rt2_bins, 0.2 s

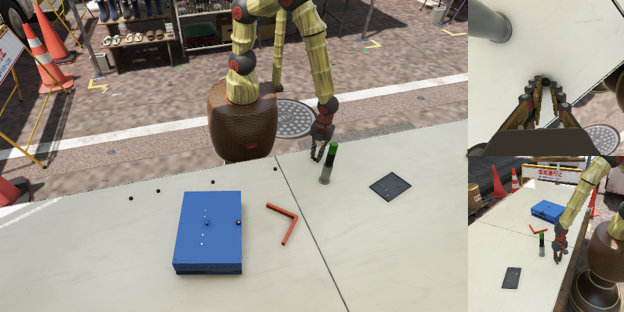R 376 263 23, 0 0 -100, -69 -73 0, 16. Base. Camera 1221 -277 961, -70 13 -70, 22 98 -4

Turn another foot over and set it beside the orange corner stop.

0 133 120 138 131 130 129 230 128 128 128
